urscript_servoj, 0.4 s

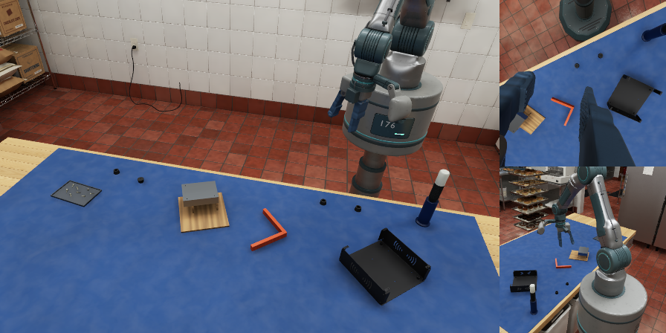R joints 21 27 112 -3 45 22, 474 -181 352, -8 -2 -100, 65 76 -6, 68. Torso joints 348. Base. Camera 1466 -283 884, -79 -16 -59, -23 97 3
servoj([0.3633, 0.4689, 1.9579, -0.0543, 0.7878, 0.3904])
rq_move(63)
set_torso([0.348])
set_base([0.000, 0.000, 0.0000])

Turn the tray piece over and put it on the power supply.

servoj([0.1996, 0.5239, 1.8174, -0.0707, 0.9140, 1.0262])
rq_move(92)
set_base([0.000, 0.000, 0.0002])
